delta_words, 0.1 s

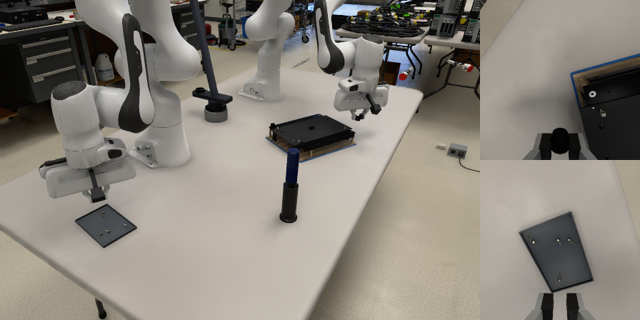R -361 520 700, 0 100 0, -89 0 -46, 13. L 439 523 1195, 0 100 0, -97 0 -23, 16. Camera 1375, 0 51 86, 100 1 0

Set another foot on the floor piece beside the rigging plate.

R right 0 L left 24 down 5 near 33 cw 1 close 6
